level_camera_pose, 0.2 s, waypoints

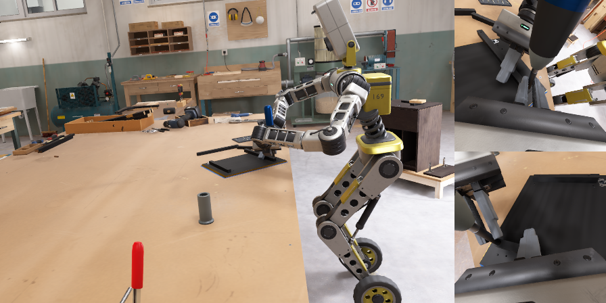R 111 498 1716, -46 58 -67, -83 -1 56, 0. L 158 466 1680, 29 55 78, 95 -7 -30, 10. Base. Camera 521, -2 26 97, 100 8 0
R528624679454558433417499556000 L540616670529555578595493470010 B500500500

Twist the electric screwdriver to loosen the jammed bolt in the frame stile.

R528630680455562435418500557000 L539616670507555583600493497000
